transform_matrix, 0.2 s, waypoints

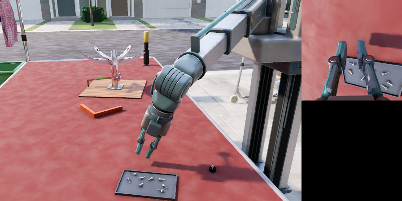R 668 515 47, 28 -24 -93, -87 35 -35, 17. Base. Camera 783 1169 456, -19 -91 -36, -98 20 0
matrix: -0.410 -0.869 0.276 0.668 -0.905 0.351 -0.240 0.515 0.112 -0.348 -0.931 0.047; gripper: 0.017
base: 0.000 0.000 0.000

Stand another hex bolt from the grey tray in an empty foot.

matrix: -0.619 -0.778 0.109 0.679 -0.785 0.612 -0.092 0.564 0.004 -0.142 -0.990 0.045
